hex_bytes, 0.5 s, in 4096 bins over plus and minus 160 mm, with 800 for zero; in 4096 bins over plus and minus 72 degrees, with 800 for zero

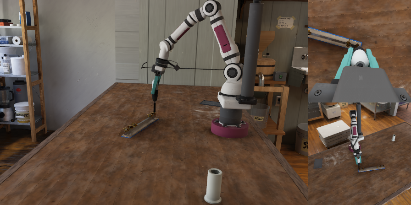R 8 318 1457, -23 97 3, 25 3 97, 30. Camera 470, 1 25 97, 100 -2 0

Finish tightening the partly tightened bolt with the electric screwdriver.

7F980381A800800800BF7
